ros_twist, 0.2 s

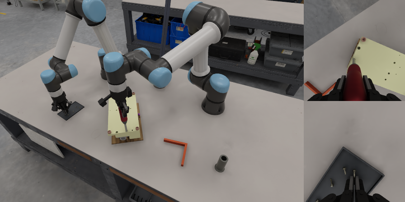R 536 -426 28, 0 0 -100, 45 -89 0, 2. L 540 60 254, -1 -1 -100, -53 -85 1, 34. Camera 1020 484 911, -63 -35 -69, -46 89 -2

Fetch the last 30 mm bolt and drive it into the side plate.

right_twist: {linear: {x: 0.001, y: 0.010, z: 0.024}, angular: {x: 0.00, y: 0.00, z: 0.00}}
right_gripper: {position: 0.000}
left_twist: {linear: {x: 0.000, y: 0.000, z: 0.000}, angular: {x: 0.00, y: 0.00, z: 0.00}}
left_gripper: {position: 0.024}
